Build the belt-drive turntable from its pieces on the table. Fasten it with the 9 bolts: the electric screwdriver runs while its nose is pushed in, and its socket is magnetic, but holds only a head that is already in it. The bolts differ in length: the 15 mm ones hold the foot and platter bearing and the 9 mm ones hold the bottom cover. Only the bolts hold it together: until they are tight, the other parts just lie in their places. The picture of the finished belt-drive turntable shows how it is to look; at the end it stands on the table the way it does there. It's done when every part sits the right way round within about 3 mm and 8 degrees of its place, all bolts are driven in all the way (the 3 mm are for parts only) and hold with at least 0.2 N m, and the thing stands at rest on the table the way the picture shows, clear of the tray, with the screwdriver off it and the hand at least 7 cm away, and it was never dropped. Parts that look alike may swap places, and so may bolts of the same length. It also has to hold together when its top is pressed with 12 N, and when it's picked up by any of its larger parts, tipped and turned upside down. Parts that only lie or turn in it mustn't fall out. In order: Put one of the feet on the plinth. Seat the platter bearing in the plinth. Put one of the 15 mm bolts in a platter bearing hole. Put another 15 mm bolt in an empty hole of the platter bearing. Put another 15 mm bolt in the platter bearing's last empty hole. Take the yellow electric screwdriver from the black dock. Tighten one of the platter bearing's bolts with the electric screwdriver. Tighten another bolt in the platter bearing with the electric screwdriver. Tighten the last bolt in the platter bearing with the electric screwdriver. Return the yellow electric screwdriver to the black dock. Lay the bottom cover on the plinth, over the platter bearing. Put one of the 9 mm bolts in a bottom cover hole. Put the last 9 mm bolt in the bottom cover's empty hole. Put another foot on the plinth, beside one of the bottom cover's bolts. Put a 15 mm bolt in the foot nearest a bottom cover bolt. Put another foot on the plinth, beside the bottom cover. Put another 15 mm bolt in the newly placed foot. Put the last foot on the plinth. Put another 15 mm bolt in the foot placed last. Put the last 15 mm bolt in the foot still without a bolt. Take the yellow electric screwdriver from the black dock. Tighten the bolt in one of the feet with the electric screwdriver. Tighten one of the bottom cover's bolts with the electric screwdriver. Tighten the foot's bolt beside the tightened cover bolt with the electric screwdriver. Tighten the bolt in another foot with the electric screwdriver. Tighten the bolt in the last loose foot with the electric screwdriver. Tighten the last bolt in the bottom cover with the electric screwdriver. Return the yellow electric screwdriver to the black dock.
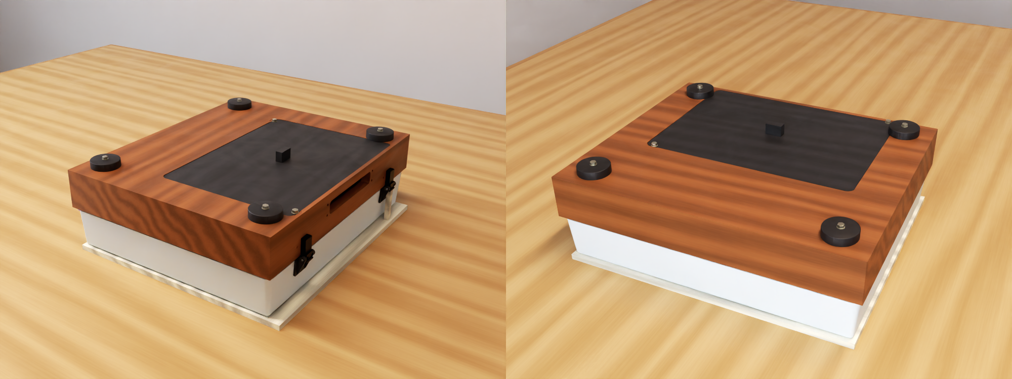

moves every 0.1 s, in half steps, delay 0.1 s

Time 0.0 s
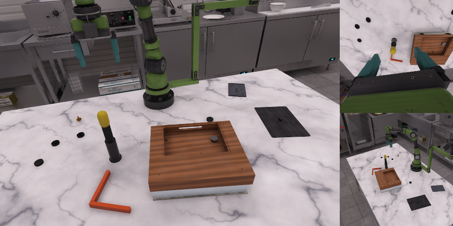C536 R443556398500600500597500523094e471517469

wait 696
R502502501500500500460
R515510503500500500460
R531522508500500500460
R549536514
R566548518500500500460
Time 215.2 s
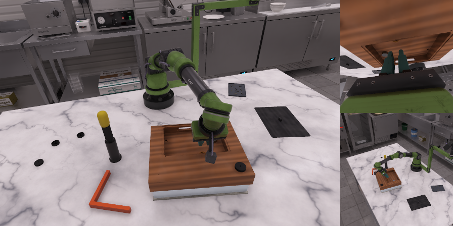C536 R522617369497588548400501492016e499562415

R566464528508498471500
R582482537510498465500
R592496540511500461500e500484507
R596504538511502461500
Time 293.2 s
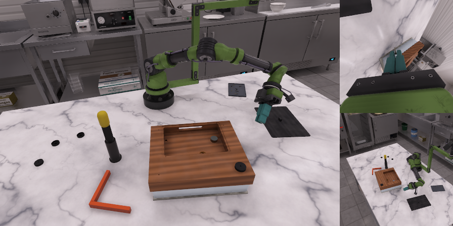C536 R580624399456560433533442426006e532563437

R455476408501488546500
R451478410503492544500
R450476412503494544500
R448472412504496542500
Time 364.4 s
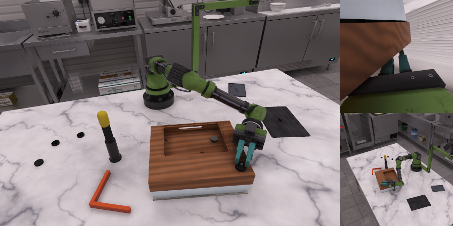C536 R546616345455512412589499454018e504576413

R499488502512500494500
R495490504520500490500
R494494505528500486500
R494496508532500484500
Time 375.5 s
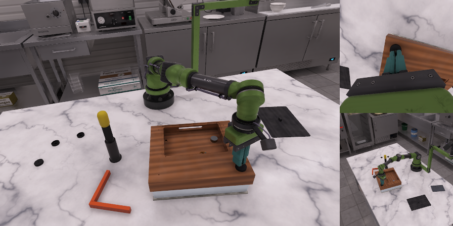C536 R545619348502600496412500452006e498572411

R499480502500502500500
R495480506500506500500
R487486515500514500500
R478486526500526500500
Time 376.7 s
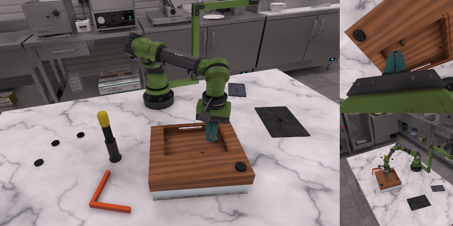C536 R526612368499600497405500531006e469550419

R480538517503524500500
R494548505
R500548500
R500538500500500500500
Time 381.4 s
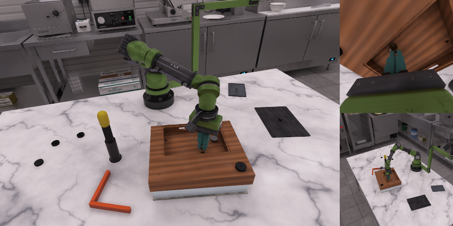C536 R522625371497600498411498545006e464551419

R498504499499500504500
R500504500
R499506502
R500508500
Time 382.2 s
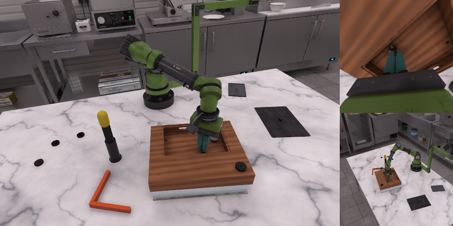C536 R522627371494600498411496545006e465551418

hold
hold
hold
hold
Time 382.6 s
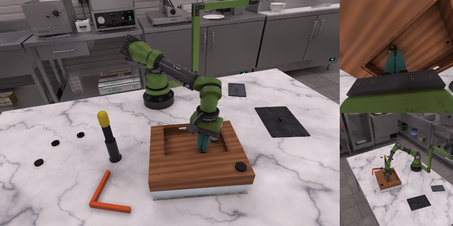C536 R522627371494600498411495545006e465551418

hold
hold
hold
R500500500
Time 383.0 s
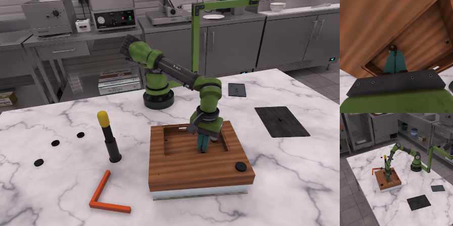C536 R522627371494600498411495545006e465551418

hold
R500500500500500500507
hold
hold
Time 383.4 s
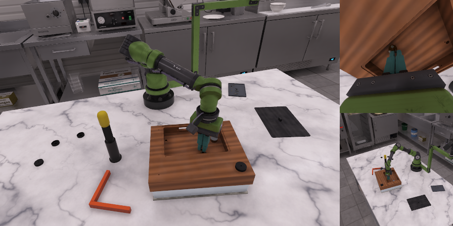C536 R522627371494600498411496545006e465551419

hold
hold
hold
hold
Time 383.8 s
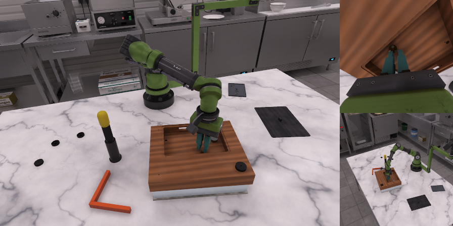C536 R522627371494600498411496545013e465551418

hold
hold
hold
hold
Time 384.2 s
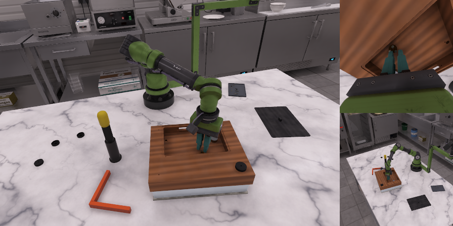C536 R522627371494600498411496545013e465551418

hold
hold
hold
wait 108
R500490500
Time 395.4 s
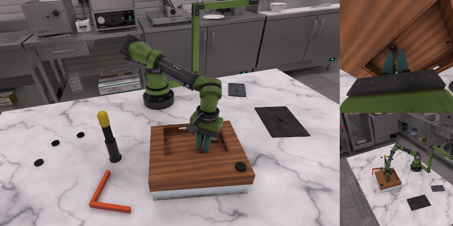C536 R522627371494600498411496545013e465551418

R500474500e498494503
R500456500499498502540
R498442499496496505540
R496444495491492509540
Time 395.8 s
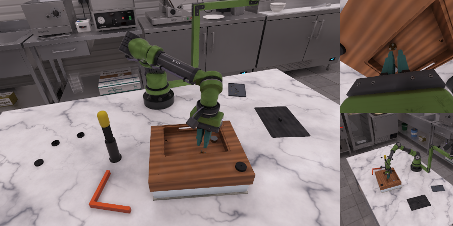C536 R522621371493600497411495545013e465550420

R489460487484486515540
R483480480479482522500
R477490474477480525500e507490508
R472494467477480525500
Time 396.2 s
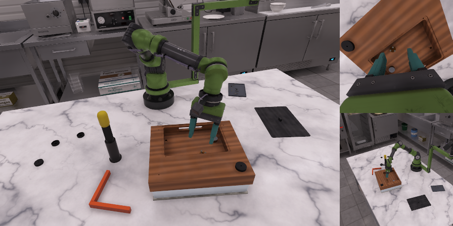C536 R519613368482597483407489536058e468544423

R467496464475480524500
R462496460477478525500
R459494455477478525500
R456492451477478528500e488504499
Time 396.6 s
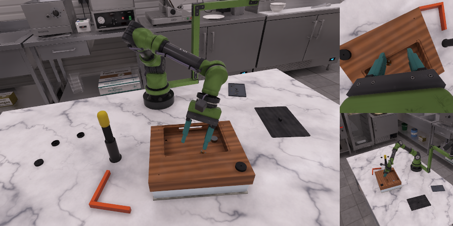C536 R512612360469588463406477524058e468543424

R455492450477478528500
R452492447480476527500
R447490444482474529500
R444490442482474531500e471512496
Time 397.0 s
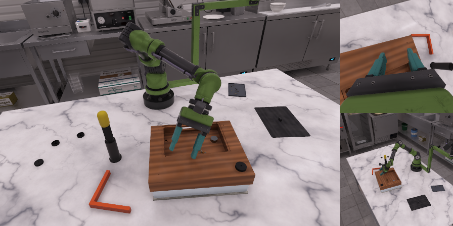C536 R502610349460573445409461513058e466544424

R444490442484472533500
R441490442487470535500
R435490443490468537500e460516501
R433492446495466541500
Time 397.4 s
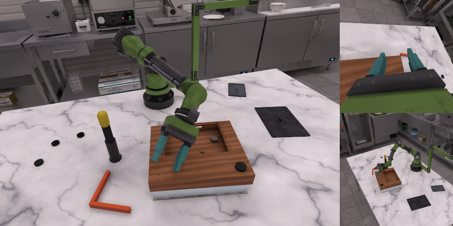C536 R489608337458556429420440500058e459546424

R433496449500462544500
R433498456506460546500
R430502467512462548500e451508516
R429504478518462550500
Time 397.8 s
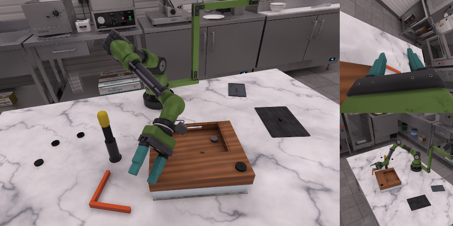C536 R476607327462545419443420483058e450549425

R431506489522464551500
R433506501527466552500
R433506511532468551500
R434500519535472548500
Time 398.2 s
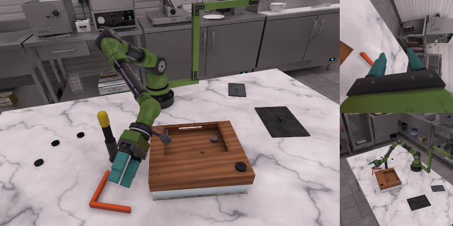C536 R461609325467545417483411459058e443547430

R434496526536478546500e517454535
R435488535537480544500e539444535
R442476542538484543500
R444466550539488541500
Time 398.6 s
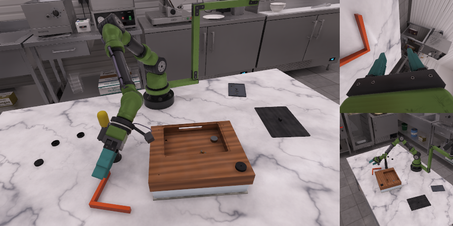C536 R446607331463555425525428435058e446538437

R448460554539490538500e532458541
R456454560538492533500
R466446567536494529500e539458548
R471446573534496525500e544458552
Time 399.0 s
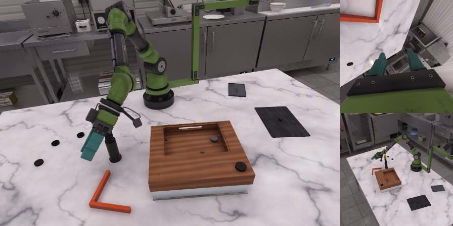C536 R436598343453563438545457422058e452529446

R479446576532496521500e547462554
R486454581534498515500e546468556
R495460585533498509500
R503472584530496502500
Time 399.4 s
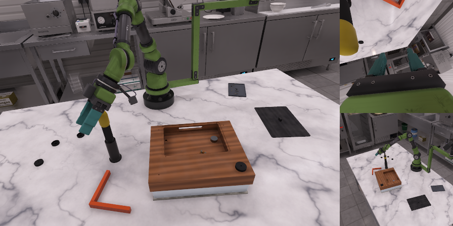C536 R432588357446568450551480416058e462521458

R510486584530496497500e541482552
R515506575527496493500
R518526560521494491500
R515544541516496492500
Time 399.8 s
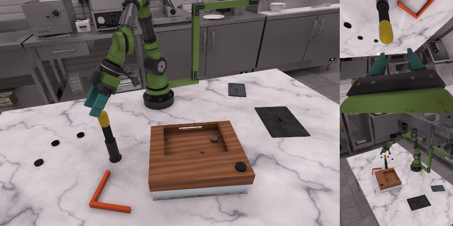C536 R434586376449579465554497416058e470517469

R509552519
R504550505504500498500
R500538500
R500522500
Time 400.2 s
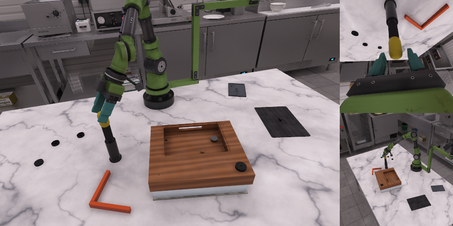C536 R436595380452582468555500417058e470517469

R500510500
hold
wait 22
R500502500
R500506500
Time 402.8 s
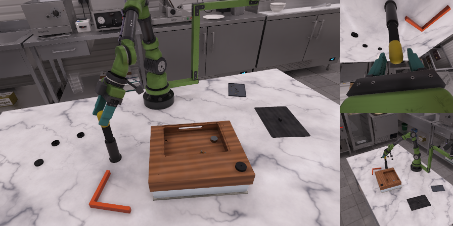C536 R436598380452582468555500417058e469517468

R498510499
R498512499
R500514500
R500514500
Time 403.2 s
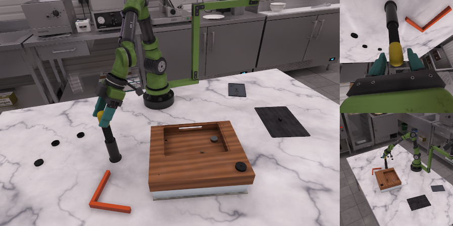C536 R435599380452582468555500417058e468517467

R498512499
R498510499
R501510498
R502508501
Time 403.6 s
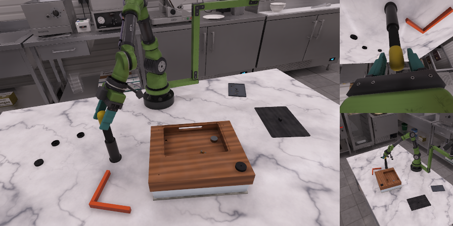C536 R435602379452582468555500417058e467518466

R502504501
hold
R500500500500500500460
R500500500500500500460
R500500500500500500460
hold
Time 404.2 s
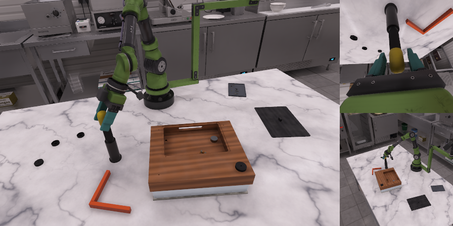C536 R435603380452582468555500417058e467518465

R500500500500500500460
R500500500500500500461
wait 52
R500494500
R500480500
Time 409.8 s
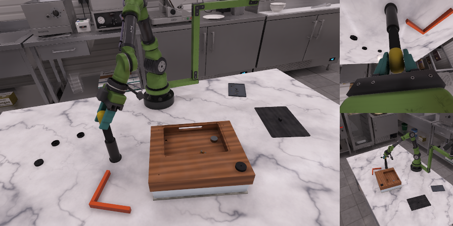C536 R435603379452582468555500417038e467518465

R500464500
R502452501
R502448501
R501450498
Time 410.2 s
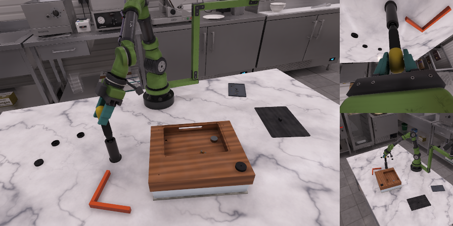C536 R436597380452582468555500417038e469517468

R500452497
R501450498
R500450500
R499450502
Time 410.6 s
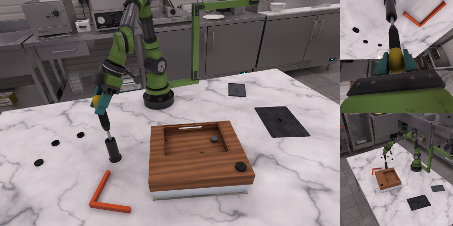C536 R436587379452582468555500417038e471516471

R503458500
R512468494
R529478484
R550486475
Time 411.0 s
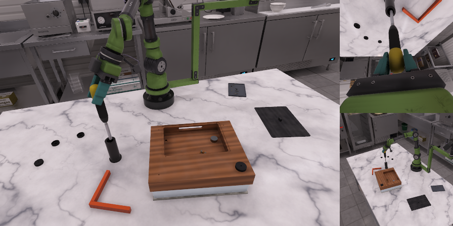C536 R437578379452582468555500417038e473516473

R569490466499498502500
R582492458499496502500
R592490455498494499500
R596490456498490499500
